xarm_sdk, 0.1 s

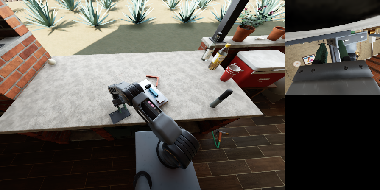R 364 289 40, -80 -38 -47, 42 -91 0, 34. Base. Head -4 54. Camera 13 162 716, 59 -4 -81, -7 -100 0
arm.set_servo_cartesian([364.2, 289.3, 39.7, 179.6, 62.3, 24.8])
arm.set_gripper_position(306)
base.move(0.0, 0.0, 0.0)
head.move(-3.9, 54.0)

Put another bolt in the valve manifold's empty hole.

arm.set_servo_cartesian([364.0, 288.8, 37.5, 180.2, 62.7, 27.8])
arm.set_gripper_position(107)
head.move(-4.1, 54.0)
